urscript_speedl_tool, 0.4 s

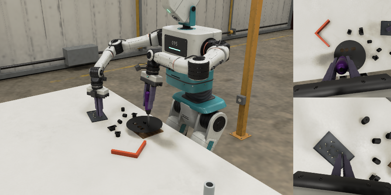R -290 724 1530, 1 100 0, 86 -1 -51, 7. L -4 588 1338, -14 98 -10, -56 0 83, 33. Base. Camera 751, -1 38 93, 100 2 0

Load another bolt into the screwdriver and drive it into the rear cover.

speedl(in_tool([0.000, 0.000, 0.000, 0.00, 0.00, 0.00]), a=5) # right
rq_move(238) # right
speedl(in_tool([-0.005, 0.000, 0.016, 0.00, 0.00, 0.00]), a=5) # left
rq_move(209) # left
set_base([0.000, 0.000, 0.000])
